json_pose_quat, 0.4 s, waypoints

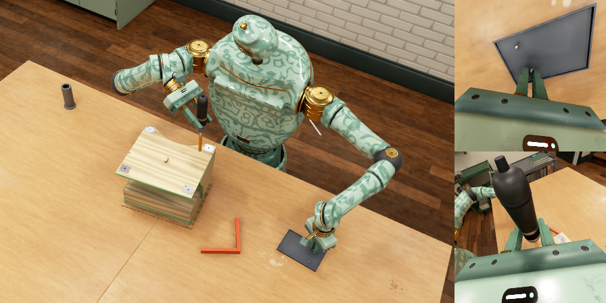R 521 -9 404, 23 86 -46, 97 -26 0, 31. L 500 433 15, -3 2 -100, -58 -81 0, 9. Camera 1436 442 1442, -61 -24 -75, -45 89 8
{"right": {"position": [0.521, -0.009, 0.404], "rotation": [0.315, -0.678, -0.520, -0.413], "gripper": 0.031}, "left": {"position": [0.500, 0.433, 0.015], "rotation": [0.007, -0.952, 0.306, 0.017], "gripper": 0.009}}

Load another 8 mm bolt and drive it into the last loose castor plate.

{"right": {"position": [0.521, -0.009, 0.405], "rotation": [0.315, -0.678, -0.520, -0.414], "gripper": 0.022}, "left": {"position": [0.499, 0.433, 0.015], "gripper": 0.006}}
